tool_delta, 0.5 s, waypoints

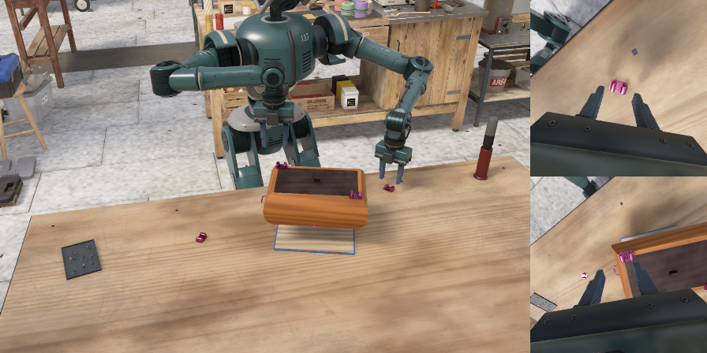R 10 722 1353, 0 100 0, 99 0 -13, 50. L 399 946 1506, 0 100 0, 80 0 -60, 50. Base. Camera 994, -1 53 85, 100 3 0

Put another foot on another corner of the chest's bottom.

R500500500 L498501536500500503500 B500500500
